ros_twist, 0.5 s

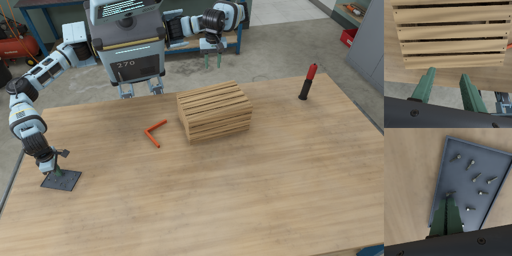R 569 -451 15, 0 0 -100, 100 -1 0, 2. L 432 324 307, 0 0 -100, -26 -96 0, 42. Base. Camera 1342 -26 931, -66 17 -73, 30 95 -4

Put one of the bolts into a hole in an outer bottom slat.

right_twist: {linear: {x: 0.000, y: 0.024, z: 0.053}, angular: {x: -0.03, y: -0.07, z: 0.12}}
right_gripper: {position: 0.000}
left_twist: {linear: {x: 0.014, y: -0.025, z: -0.006}, angular: {x: -0.05, y: -0.02, z: -0.17}}
left_gripper: {position: 0.016}
cmd_vel: {linear: {x: 0.000, y: 0.000}, angular: {z: 0.000}}
